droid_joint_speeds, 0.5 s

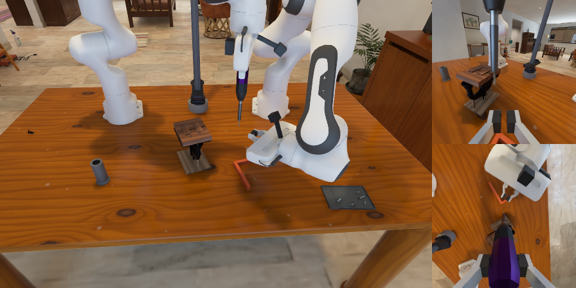R joints 28 12 27 98 -7 72 -18, 437 132 381, 2 -1 -100, 97 -26 2, 32. L joints -2 35 4 113 49 108 27, 465 180 174, -70 -71 -5, -71 70 4, 7. Camera 1118 3 669, -78 6 -63, 7 100 1

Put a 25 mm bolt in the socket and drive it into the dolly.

[-0.19, -0.53, -0.11, 0.56, 0.24, -0.09, -0.37, 0.70, 0.03, -0.07, -0.20, -0.10, -0.25, -0.23, 0.33, 0.90]
